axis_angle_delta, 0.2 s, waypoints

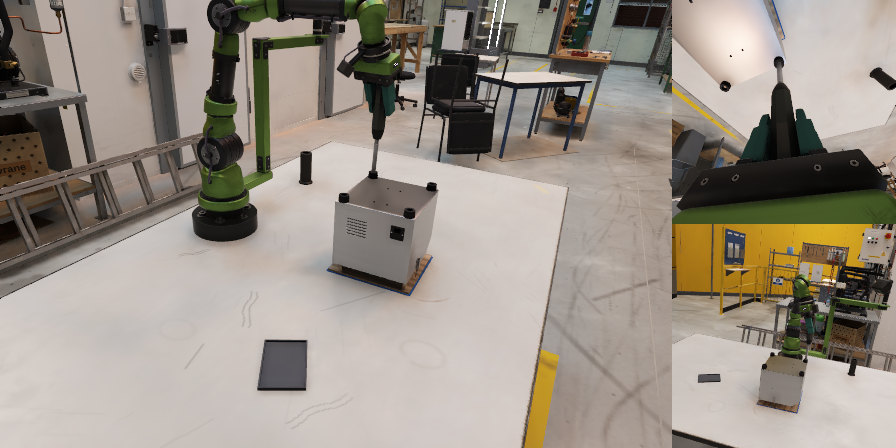R 363 144 349, 6 36 -93, -99 17 0, 33. Camera 752 -830 563, -40 80 -45, 88 47 5

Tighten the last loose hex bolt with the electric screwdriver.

position: -0.1 -0.1 -0.4; rotation: -0.99 0.08 0.09 0.3; gripper: 0.0
